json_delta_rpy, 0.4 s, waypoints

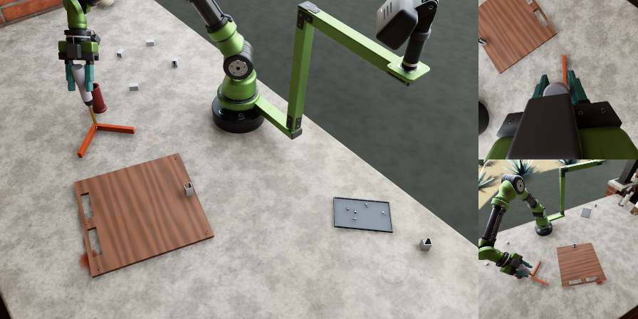R 401 -202 186, 37 43 -82, 76 -65 1, 39. Camera 659 857 970, -41 -54 -74, -79 61 0

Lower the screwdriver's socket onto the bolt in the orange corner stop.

{"arm": {"position": {"x": 0.2, "y": 0.1, "z": -6.9}, "grip": 0.31}}
